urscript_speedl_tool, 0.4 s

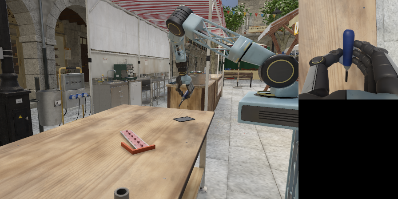R 288 221 1576, 19 92 35, 87 0 -49, 25, tips 0 -26 175, 30 22 178, 0 22 178, -30 22 178. Base. Camera 1177, 0 16 99, 100 0 0

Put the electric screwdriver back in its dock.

speedl(in_tool([-0.149, -0.149, -0.093, 0.36, 0.07, -0.79]), a=5)
rq_move(238)
set_thumb([0.000, 0.000, 0.000])
set_index([0.000, 0.000, 0.000])
set_middle([0.000, 0.000, 0.000])
set_ring([0.000, 0.000, 0.000])
set_base([0.000, 0.000, 0.000])
